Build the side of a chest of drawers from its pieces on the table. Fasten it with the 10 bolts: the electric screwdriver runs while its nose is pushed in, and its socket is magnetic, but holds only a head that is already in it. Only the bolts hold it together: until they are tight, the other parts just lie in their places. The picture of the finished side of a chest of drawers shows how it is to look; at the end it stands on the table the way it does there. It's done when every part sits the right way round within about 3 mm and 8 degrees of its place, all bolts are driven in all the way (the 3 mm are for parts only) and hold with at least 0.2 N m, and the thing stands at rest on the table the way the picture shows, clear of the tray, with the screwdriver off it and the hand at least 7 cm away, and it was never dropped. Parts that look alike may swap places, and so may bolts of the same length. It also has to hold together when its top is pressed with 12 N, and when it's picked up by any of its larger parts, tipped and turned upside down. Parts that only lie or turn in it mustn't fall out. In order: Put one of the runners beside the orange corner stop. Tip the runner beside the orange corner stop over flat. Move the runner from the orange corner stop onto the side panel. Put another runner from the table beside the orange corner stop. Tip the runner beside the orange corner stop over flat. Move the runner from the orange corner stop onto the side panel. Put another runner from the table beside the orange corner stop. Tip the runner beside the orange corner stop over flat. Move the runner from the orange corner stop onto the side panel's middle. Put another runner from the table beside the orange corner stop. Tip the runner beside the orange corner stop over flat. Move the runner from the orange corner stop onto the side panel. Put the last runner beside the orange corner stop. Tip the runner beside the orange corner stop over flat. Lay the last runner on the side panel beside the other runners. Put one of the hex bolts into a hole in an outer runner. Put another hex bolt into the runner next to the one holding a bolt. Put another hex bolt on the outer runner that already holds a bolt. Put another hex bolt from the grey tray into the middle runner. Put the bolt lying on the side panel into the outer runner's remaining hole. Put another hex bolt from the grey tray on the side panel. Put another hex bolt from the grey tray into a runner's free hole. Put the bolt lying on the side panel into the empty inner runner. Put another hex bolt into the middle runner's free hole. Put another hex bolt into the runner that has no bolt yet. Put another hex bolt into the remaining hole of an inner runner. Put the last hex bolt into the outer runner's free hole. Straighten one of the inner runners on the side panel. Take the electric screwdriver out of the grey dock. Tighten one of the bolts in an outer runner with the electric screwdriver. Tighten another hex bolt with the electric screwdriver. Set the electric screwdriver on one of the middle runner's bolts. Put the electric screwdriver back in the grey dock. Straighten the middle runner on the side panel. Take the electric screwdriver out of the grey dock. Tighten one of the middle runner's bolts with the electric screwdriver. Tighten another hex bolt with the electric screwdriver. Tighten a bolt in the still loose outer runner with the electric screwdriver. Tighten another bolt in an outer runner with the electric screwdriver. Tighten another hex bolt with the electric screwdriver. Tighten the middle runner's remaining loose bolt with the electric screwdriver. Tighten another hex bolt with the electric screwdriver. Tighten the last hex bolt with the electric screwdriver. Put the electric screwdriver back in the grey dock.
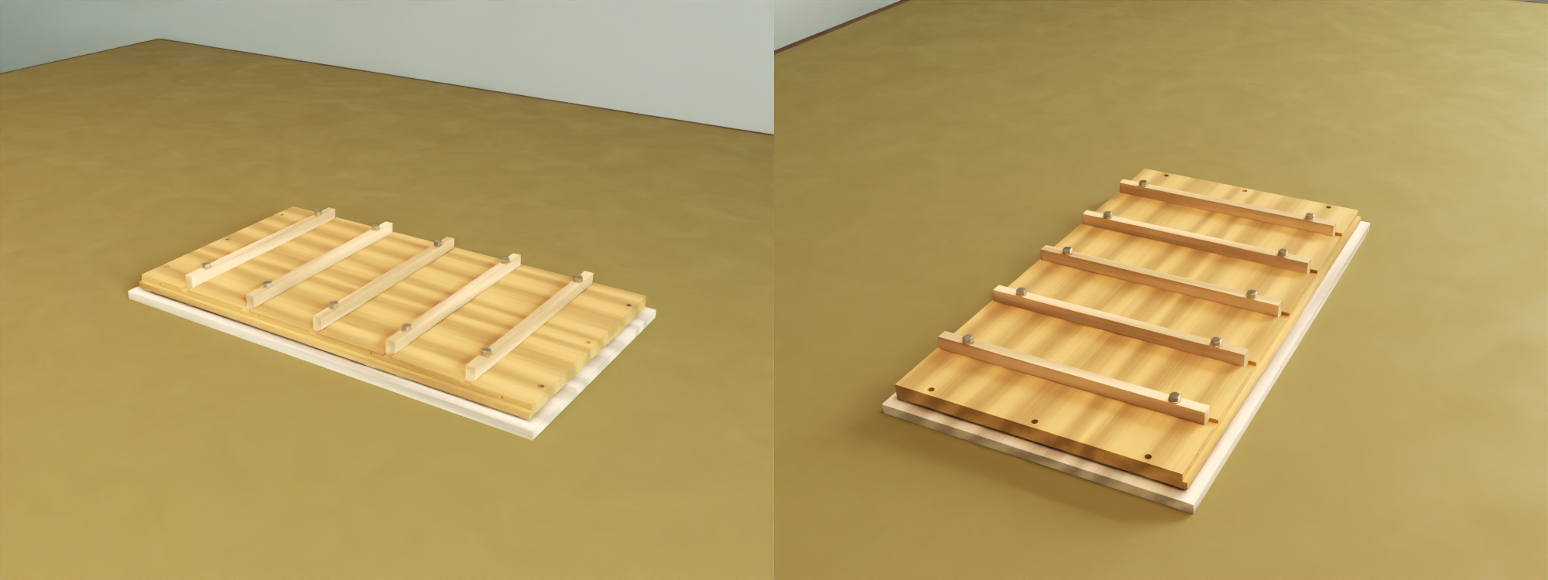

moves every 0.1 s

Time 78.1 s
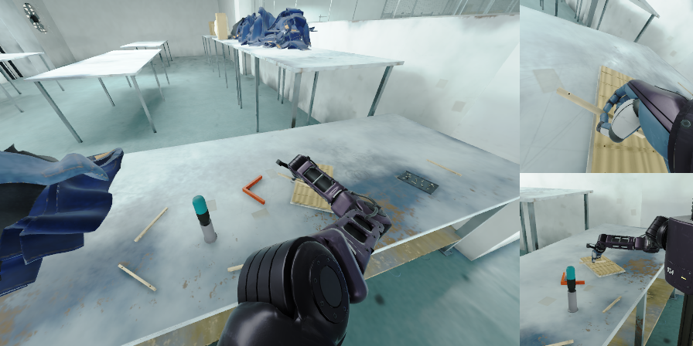C540 R539636401483597515559497581000t515530591i516545591m506538555r492535549l482534545e561592312 E430539

B489489505
B495496502
B491494503
B481487507
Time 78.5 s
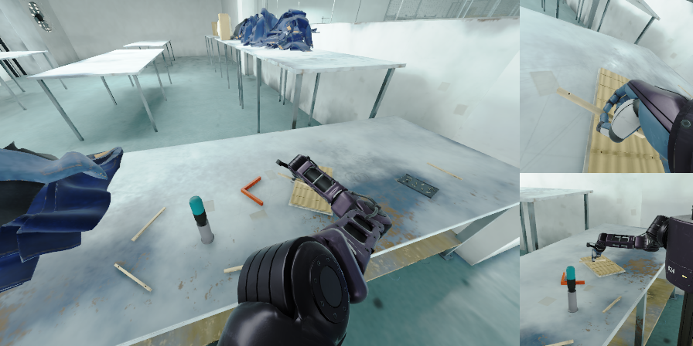C540 R540635401484597516559497581000t515530591i516545591m506538555r492535549l482534545e563592313 E430539

B471479511
B462473515
B455468517
B451465519
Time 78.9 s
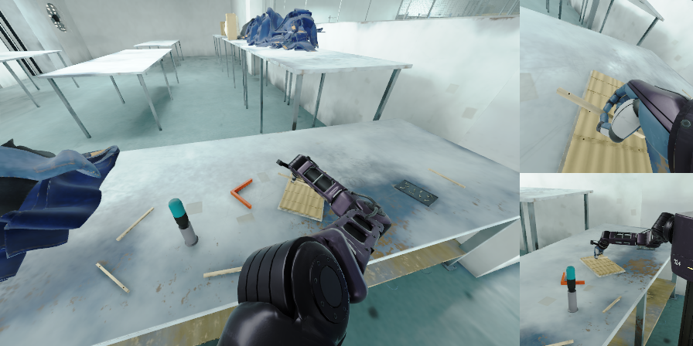C540 R540636402483597516559497581000t515530591i516545591m506538555r492535549l482534545e559592312 E430539

B450465519
B450464520
B453466519
B458470516
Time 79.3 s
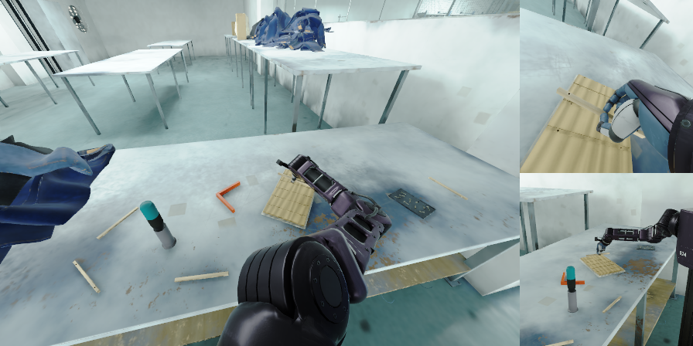C540 R540636401483597516559497581000t515530591i516545591m506538555r492535549l482534545e559592311 E430539

B465475513
B474482510
B484489506
B494496502
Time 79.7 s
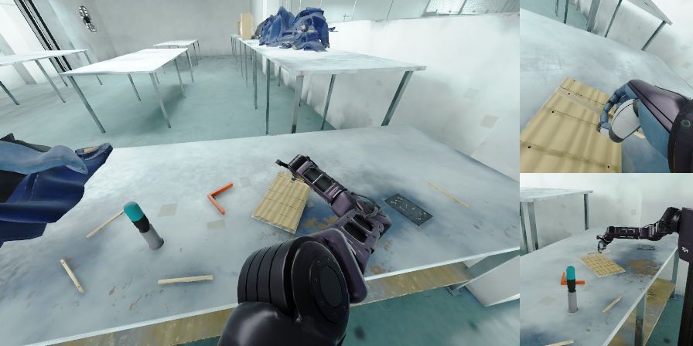C540 R539636401483597516559497581000t515530591i516545591m506538555r492535549l482534545e560592312 E430539

hold
hold
hold
hold
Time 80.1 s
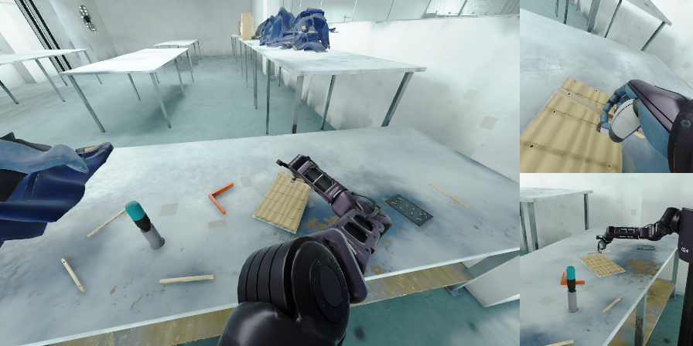C540 R540636401483597516559497581000t515530591i516545591m506538555r492535549l482534545e562592313 E430539

hold
hold
hold
hold
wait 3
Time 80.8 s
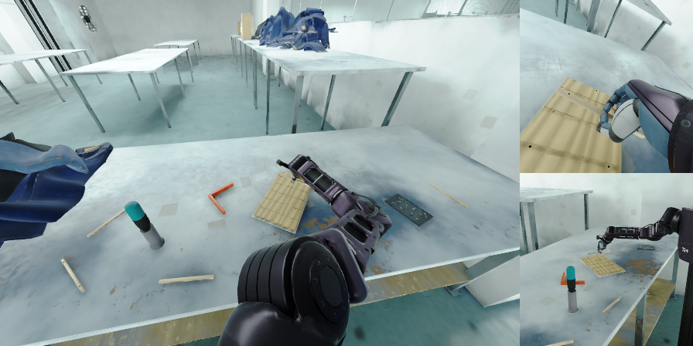C540 R540636401483597516559497581000t515530591i516545591m506538555r492535549l482534545e562592313 E430539

R498501505498499500500
R498502511495498501500
R498504514493497502500
R498506514493497502500
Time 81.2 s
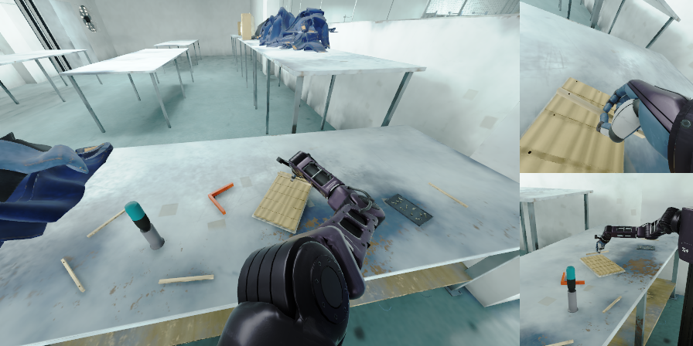C540 R540637405482598509557503582000t515530591i516545591m506538555r492535549l482534545e559590317 E430539

R498508513494497501500
R498508512495498501500
R499507508497499501500
R500506504
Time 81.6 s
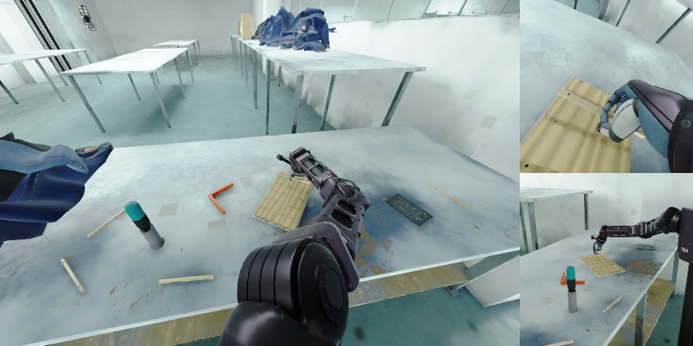C540 R539641410479598501554511583000t515530591i516545591m506538555r492535549l482534545e553588323 E430539

hold
hold
hold
R499500499
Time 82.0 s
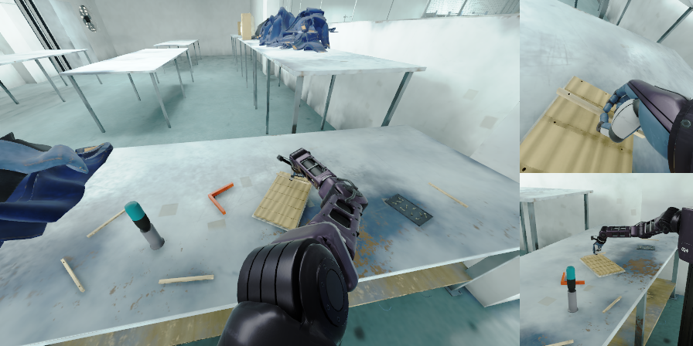C540 R540642410479598501554511583000t515530591i516545591m506538555r492535549l482534545e553588324 E430539

hold
hold
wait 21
R499502500499500500500
R500507502499501500500
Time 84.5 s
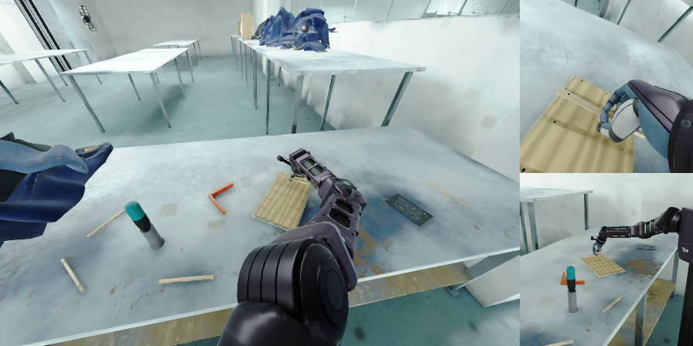C540 R540643410479598501554511583000t515530591i516545591m506538555r492535549l482534545e552588324 E430539

R500510503499502499500
R500510501499502499500
R500507500
R500505500
